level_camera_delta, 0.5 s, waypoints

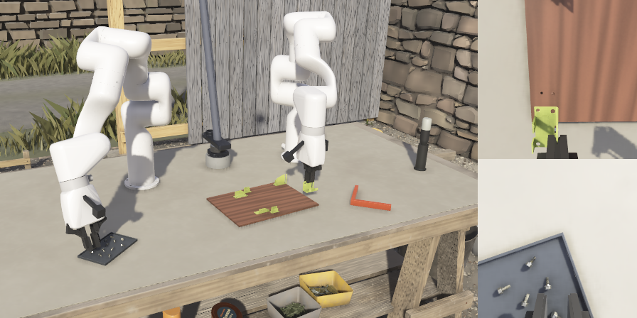R -400 717 1232, 25 94 -24, -69 0 -72, 16. L 242 660 1570, 0 100 0, -50 0 87, 0. Camera 765, 0 36 93, 100 -1 0

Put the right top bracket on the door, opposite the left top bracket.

R500500500 L499518499
